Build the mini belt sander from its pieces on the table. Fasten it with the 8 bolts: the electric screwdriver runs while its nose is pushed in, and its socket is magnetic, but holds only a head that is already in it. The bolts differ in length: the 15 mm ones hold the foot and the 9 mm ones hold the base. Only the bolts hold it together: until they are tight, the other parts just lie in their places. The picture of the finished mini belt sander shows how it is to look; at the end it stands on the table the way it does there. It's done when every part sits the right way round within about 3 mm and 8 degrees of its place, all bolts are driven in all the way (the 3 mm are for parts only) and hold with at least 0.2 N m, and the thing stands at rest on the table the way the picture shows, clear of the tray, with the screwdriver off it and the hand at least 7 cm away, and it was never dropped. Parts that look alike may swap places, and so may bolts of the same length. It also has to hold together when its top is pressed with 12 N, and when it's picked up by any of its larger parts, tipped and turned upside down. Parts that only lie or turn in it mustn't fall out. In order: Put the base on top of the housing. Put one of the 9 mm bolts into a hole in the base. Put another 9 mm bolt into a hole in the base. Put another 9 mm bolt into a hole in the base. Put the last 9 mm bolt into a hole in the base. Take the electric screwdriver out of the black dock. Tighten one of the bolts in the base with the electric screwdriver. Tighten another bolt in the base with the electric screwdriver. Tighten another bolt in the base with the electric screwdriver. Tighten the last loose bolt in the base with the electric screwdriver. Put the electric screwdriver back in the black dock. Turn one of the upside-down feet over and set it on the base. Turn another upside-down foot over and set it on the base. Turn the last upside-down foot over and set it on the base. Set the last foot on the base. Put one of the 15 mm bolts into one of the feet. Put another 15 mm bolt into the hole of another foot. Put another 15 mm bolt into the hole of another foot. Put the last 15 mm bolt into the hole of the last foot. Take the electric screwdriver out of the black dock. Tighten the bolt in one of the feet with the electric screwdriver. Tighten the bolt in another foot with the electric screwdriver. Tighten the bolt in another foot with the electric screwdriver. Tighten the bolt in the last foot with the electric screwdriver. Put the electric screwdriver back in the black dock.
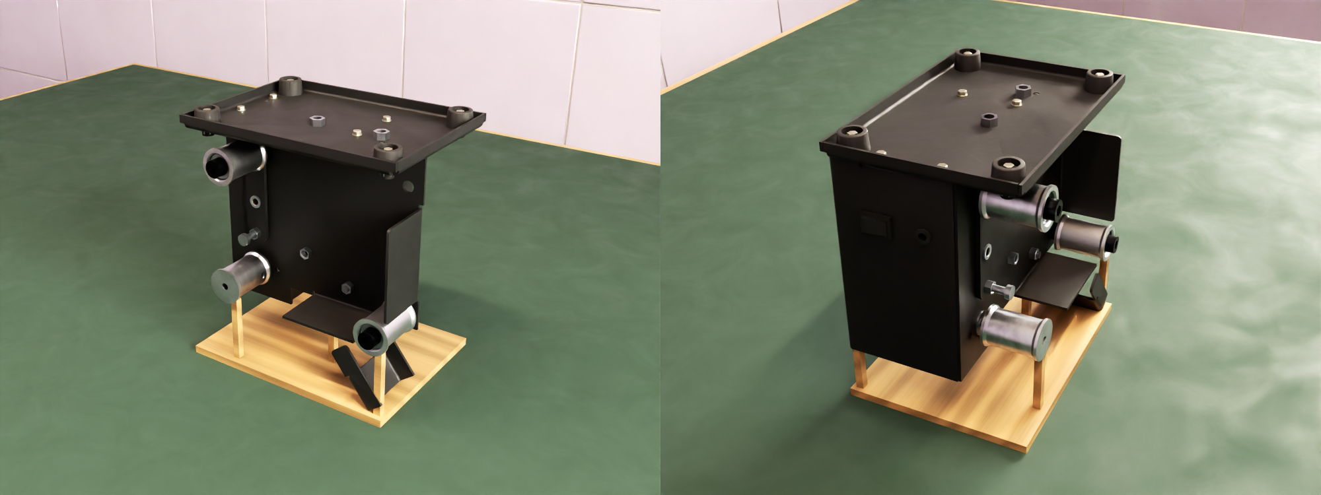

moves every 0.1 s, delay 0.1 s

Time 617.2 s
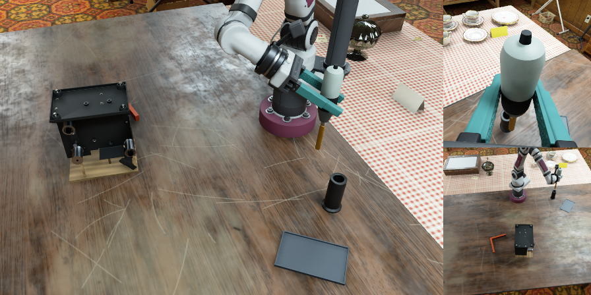C542 R560627420584547474471501404037

R449495501500518501500
R449496504500519501500
R448496505500519500500
R447496504500519500500
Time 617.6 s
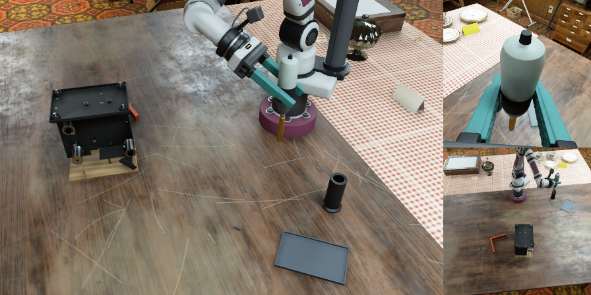C542 R538624421575547453447501416037

R447496504500520501500
R447495506500521501500
R446495508500521500500
R446496508500521500500
